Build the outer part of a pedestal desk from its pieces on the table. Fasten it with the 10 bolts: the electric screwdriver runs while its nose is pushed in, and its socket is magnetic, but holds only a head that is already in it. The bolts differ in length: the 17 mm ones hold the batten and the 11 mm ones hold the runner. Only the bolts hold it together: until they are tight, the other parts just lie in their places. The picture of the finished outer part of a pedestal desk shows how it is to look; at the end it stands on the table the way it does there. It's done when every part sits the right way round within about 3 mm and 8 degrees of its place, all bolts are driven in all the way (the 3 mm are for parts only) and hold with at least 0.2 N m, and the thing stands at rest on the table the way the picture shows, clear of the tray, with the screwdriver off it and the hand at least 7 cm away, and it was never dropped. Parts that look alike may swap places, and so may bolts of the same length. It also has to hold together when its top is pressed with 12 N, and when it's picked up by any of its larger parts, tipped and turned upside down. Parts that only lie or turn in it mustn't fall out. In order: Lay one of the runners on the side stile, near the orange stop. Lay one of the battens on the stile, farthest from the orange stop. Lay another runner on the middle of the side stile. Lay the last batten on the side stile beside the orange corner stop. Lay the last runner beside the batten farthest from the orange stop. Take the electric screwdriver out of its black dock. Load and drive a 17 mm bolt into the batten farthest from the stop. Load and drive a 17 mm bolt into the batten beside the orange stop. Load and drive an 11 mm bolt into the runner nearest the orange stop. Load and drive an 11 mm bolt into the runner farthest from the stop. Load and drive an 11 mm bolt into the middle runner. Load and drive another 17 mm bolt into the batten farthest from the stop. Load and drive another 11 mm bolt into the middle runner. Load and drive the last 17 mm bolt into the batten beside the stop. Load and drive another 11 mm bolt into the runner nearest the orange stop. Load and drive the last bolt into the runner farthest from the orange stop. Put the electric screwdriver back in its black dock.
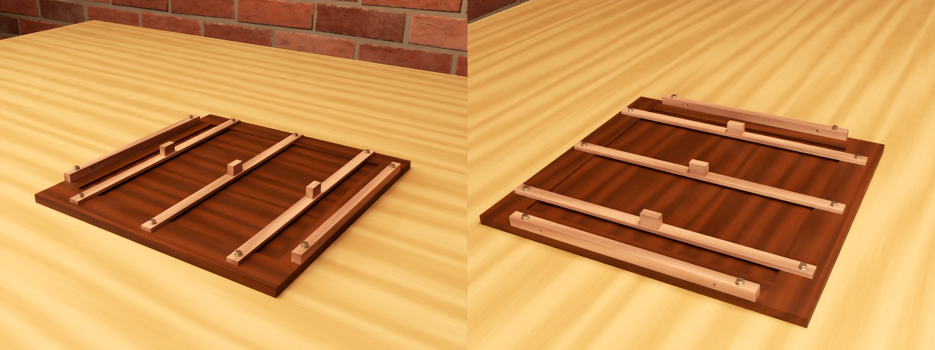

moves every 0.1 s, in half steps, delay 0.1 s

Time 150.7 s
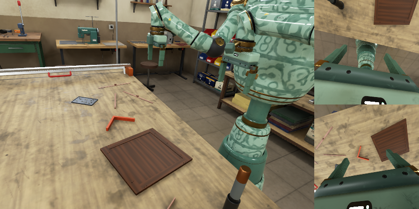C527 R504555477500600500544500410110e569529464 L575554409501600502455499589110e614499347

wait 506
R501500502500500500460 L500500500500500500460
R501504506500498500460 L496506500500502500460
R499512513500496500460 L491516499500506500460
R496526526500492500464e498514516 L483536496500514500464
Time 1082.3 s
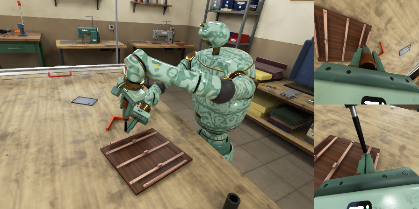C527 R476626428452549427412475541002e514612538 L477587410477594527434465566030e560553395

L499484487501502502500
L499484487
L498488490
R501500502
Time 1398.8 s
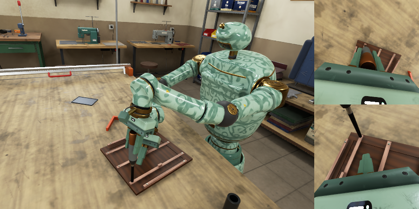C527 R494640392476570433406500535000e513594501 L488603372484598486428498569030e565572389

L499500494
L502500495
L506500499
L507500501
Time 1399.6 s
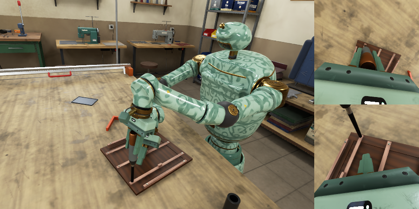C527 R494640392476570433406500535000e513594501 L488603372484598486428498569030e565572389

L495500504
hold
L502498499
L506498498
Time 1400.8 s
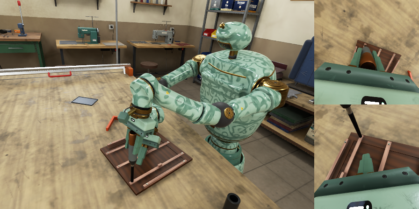C527 R494640392476570433406500535000e514594501 L488603372485598486428498569030e564575392

hold
hold
hold
hold
hold
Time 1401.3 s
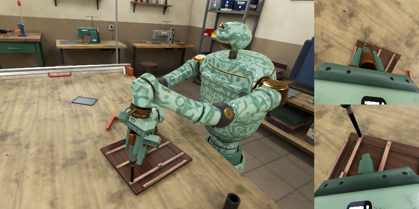C527 R494640392476570433406500535000e514594501 L488603372484598486428498569030e564575392

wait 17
L500502500
L500504500
hold
L503506501
hold
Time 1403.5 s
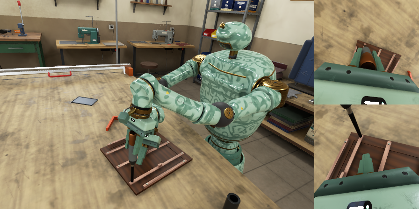C527 R494640392476570433406500535000e514594501 L488604372484598486428498569030e564575392

L500504500
hold
hold
hold
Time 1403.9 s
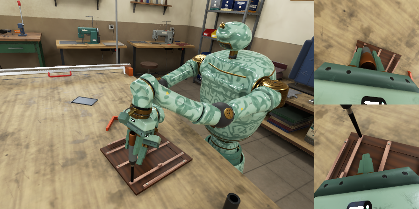C527 R494640392476570433406500535000e514594501 L488604372484598486428498569030e564576392

L502504499
R500498500
R499496498 L500506500
R499502498
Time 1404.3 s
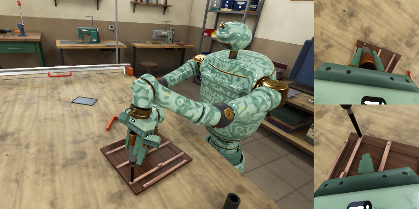C527 R494640392476570433406500535000e514594501 L488604372484598486428498569030e564576392

R502518499
R502524499 L502506499
R502516499
R502508499
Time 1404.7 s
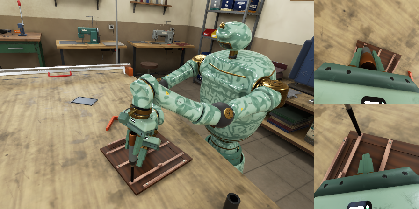C527 R494643392476570433406500535000e515595500 L488604372484598486428498569030e564576392

L500506500
hold
hold
L500506500
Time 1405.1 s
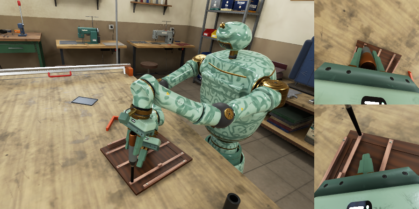C527 R495643392475570433406500534000e515595500 L488604372484598486428498569030e564576392

hold
hold
hold
L500508500
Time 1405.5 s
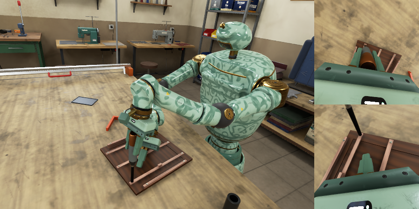C527 R495643392475570433406500534000e515595500 L488604372484598486428498569030e564576392

hold
hold
hold
hold
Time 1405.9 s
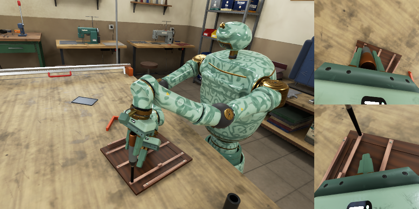C527 R495643392475570433406500534000e515595500 L488605372484598486428498569030e564576392

hold
hold
hold
hold
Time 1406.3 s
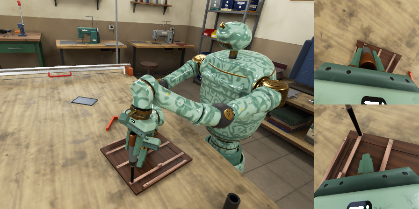C527 R495643392475570433406500534000e515595500 L488605372484598486428498569030e564576392

L502508499
hold
hold
L499506498
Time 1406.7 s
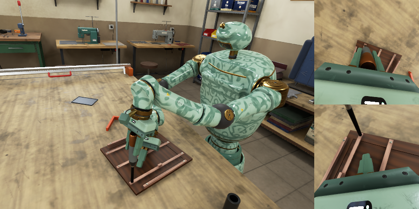C527 R495643392475570433406500534000e515595500 L488605372484598486428498569030e564577392

hold
hold
hold
L500508500
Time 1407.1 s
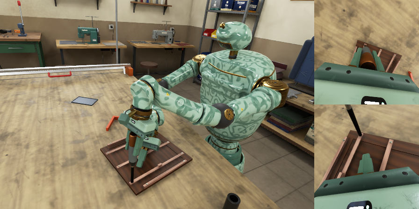C527 R495643392475570433406500534000e515595500 L488605372484598486428498569030e564577392

hold
hold
hold
hold
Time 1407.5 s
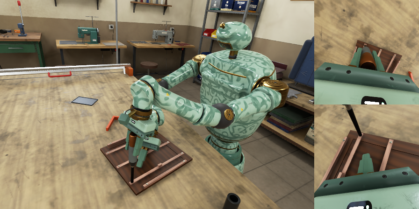C527 R495643392475570433406500534000e515595500 L488605372484598486428498569030e564577392

hold
hold
hold
hold
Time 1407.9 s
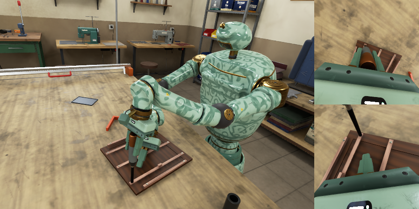C527 R495643392475570433406500534000e515595500 L488605372484598486428498569030e564577392

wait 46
L502504499
L500498500
L500492500
L502484499
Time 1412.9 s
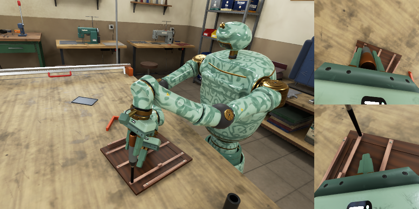C527 R495643392475570433406500534000e515595500 L488605372484598486428498569030e564577392

L504476500
L505468502
R501502502 L509470501
R501492502 L526466489
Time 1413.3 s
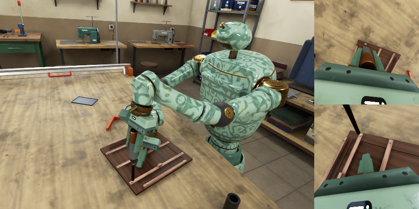C527 R495643391475570433406500534000e515595500 L489601372484598486428498569030e564574392

R501478508 L547460478500498500500
R501460528 L564460471e538514447
R499452553 L573464471e560496420
R496458578 L579466471e578472408
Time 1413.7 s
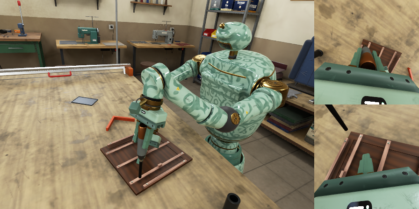C527 R494639394475570433406500535000e512593503 L497593368484598486427498569029e568577385

R497466595 L585468470e589458412
R496472604 L590468471502500499500e595452423
R494478605 L593470469e599450432
R495480602 L591472468e597452446
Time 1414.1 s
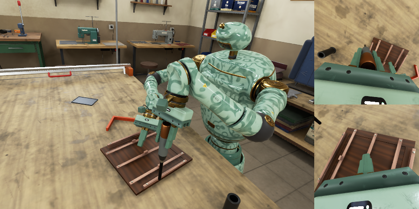C527 R493631413475570433406500535000e504591523 L515587361484597485428499569029e587570366

R493480596 L586472468e589456460
R492480595 L587470470
R494482594 L587472470
R495484596 L587472470e584474482
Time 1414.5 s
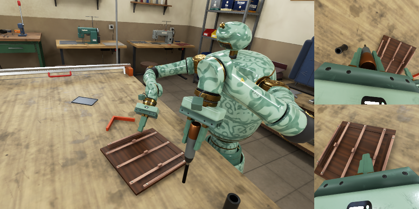C527 R492627435475570433406500535000e501588544 L534581354484598485428498569029e607561357

R494486598 L588470471
R495484602 L590466471
R497486599 L586468472e576480496
R497486590 L573476473
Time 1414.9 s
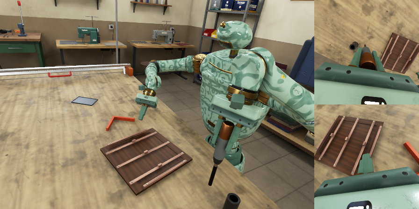C527 R490623456475570433406500535000e505583566 L553575348484598485428498569029e625557354

R499488579 L562484476
R499490564 L547500482
R499492548 L534512488
R499494533 L518514492
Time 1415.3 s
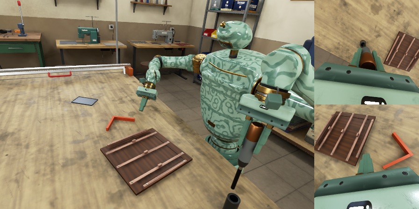C527 R490621473475570433406500535000e513578582 L566572343484598486428498569029e637556354

R498494520 L507512495
hold
L501500502
L501498502
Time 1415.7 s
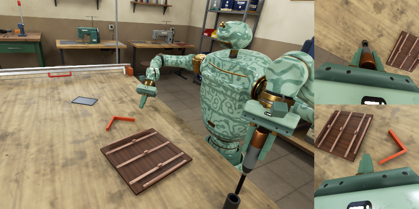C527 R489620478476570433406500535000e515576586 L569575342484598486428498569029e640558354

R501500502
hold
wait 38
L501506502
L499518503
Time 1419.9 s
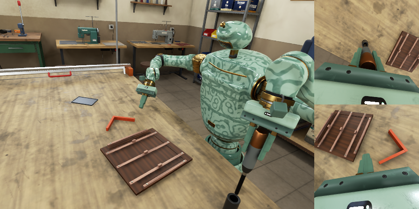C527 R489620478476570433406500535000e515577586 L569575342484598486428498569029e640558354

L499532503
L501546502
L503554501
L501556502
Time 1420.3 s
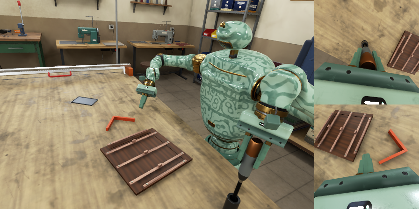C527 R489620478476570433406500535000e515577586 L568584342484598486427498569029e642561354

L501552502
L503550501
L502548504
L502546504
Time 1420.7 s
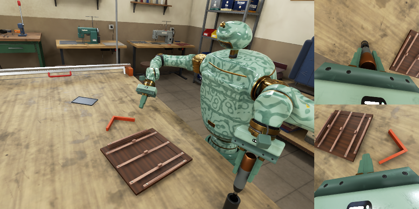C527 R489620478476570433406500535000e515577586 L568596342484598486427499569029e646564354

L502540504
L501534502
L501524502
L503512501
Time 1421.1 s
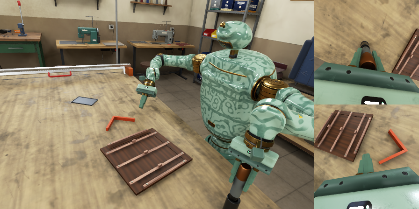C527 R489620478476570433406500535000e515577586 L568605342485598485427499569029e647566354

L501504502
L502500504502500499500
hold
hold
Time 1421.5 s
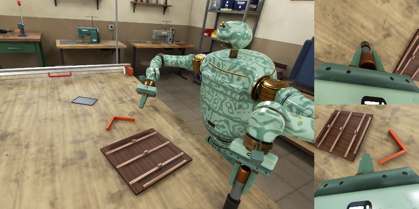C527 R489620478476570433406500535000e515577586 L568607342485598485427499569030e648567354

hold
R500498500500500500530 L500500504502500499526
hold
L501500502
hold
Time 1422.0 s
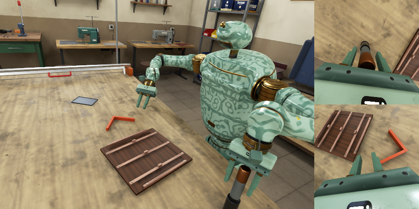C527 R489620478476571433406500535030e515577586 L568607343485598485427499569056e647567354

hold
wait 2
L502494499
L502484499
L502468499
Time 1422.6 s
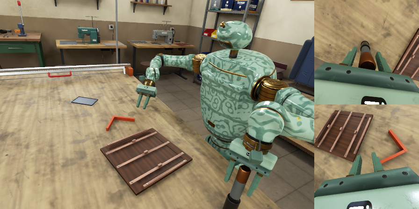C527 R489620478476571433406500535030e515577586 L568606342485598486427499569055e647567354

L502452499
L500434500
L496420500
L496420500
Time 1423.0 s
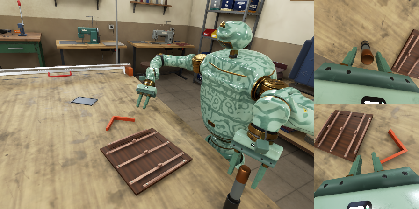C527 R489620478476571433406500535030e515577586 L568596342485598486427499569055e646565354

L497428499
L501442497
L502454499
L502466499
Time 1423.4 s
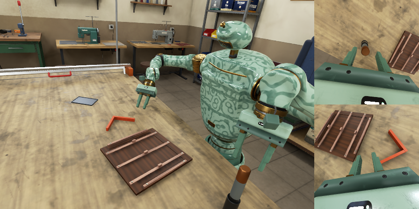C527 R489620478476571433406500535030e515577586 L568581342485598486427499569055e641560354

L502478499
L503490501
L501496502
hold
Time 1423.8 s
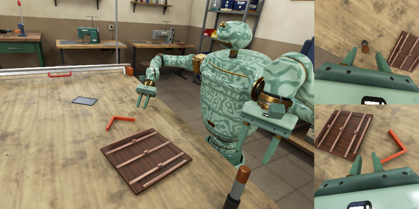C527 R489620478476571433406500535030e515577586 L568576342485598486427499569055e639558354

hold
hold
hold
hold
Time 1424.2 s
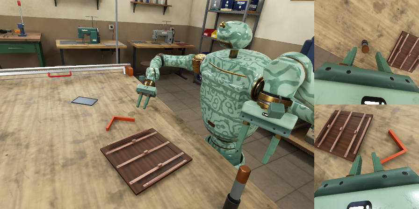C527 R489620478476571433406500535030e515577586 L568576342485598486427499569055e639558354

hold
hold
hold
hold
